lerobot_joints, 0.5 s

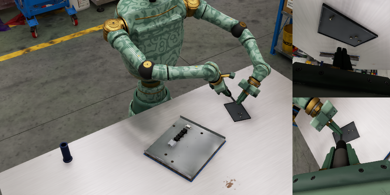R joints 82 1 -81 62 -109 71 -24, 537 138 192, 1 57 -82, 86 -42 -29, 29. L joints 65 44 -79 62 -80 74 -112, 537 238 64, -1 -68 -74, 100 -1 -1, 2. Torso joints 330. Base. Camera 1606 -897 1380, -68 36 -64, 51 86 -5
{"right_j1.pos": 81.6, "right_j2.pos": 0.8, "right_j3.pos": -80.7, "right_j4.pos": 62.4, "right_j5.pos": -109.2, "right_j6.pos": 71.1, "right_j7.pos": -23.8, "right_grip.pos": 27, "left_j1.pos": 65.4, "left_j2.pos": 44.0, "left_j3.pos": -78.8, "left_j4.pos": 62.1, "left_j5.pos": -79.5, "left_j6.pos": 74.3, "left_j7.pos": -111.9, "left_grip.pos": 2, "t1.pos": 330.4, "forward.pos": 0.0, "left.pos": 0.0, "turn_left.pos": 0.0}

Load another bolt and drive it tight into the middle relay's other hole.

{"right_j1.pos": 81.6, "right_j2.pos": 0.8, "right_j3.pos": -80.7, "right_j4.pos": 62.5, "right_j5.pos": -109.1, "right_j6.pos": 71.0, "right_j7.pos": -23.7, "right_grip.pos": 0, "left_j1.pos": 65.5, "left_j2.pos": 44.1, "left_j3.pos": -78.8, "left_j4.pos": 62.6, "left_j5.pos": -79.7, "left_j6.pos": 74.3, "left_j7.pos": -111.3, "left_grip.pos": 0, "t1.pos": 330.5, "forward.pos": 0.0, "left.pos": 0.1, "turn_left.pos": 0.0}
